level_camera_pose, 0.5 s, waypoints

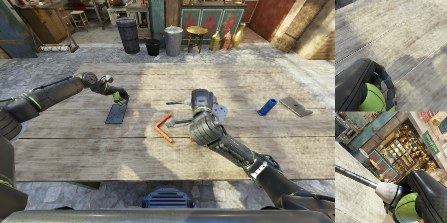R 127 372 366, 21 78 58, 0 -60 80, 0, tips 15 41 122, 21 47 124, 5 48 122, -12 47 122, -27 88 110. L -234 494 464, 35 88 -31, -30 -21 -93, 0, tips 18 -39 106, 20 -52 108, 7 -45 63, -11 -43 56, -22 -42 51. Base. Head 0 50. Camera 567, 0 77 64, 100 0 0
R532593341521578558500440580000t500500500i500500500m500500500r500500500l500500500 L442623366535588469470479407000t500500500i500500500m500500500r500500500l500500500 B500500500 E500500

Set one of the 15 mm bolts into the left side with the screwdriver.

Rt508523490i497477486m500499499 L465612359548567444463458417000t501496498i500504498
